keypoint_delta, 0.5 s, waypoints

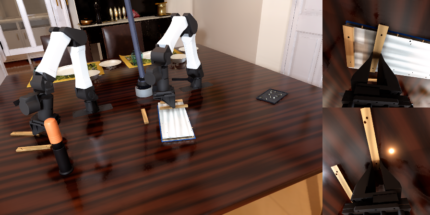R -591 529 863, -31 95 3, 9 0 100, 18. L 23 508 993, 0 100 1, 7 1 -100, 18. Camera 542, -3 46 89, 100 7 0

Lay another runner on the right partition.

R500500500501500510499500490 L499500499498500501499501491
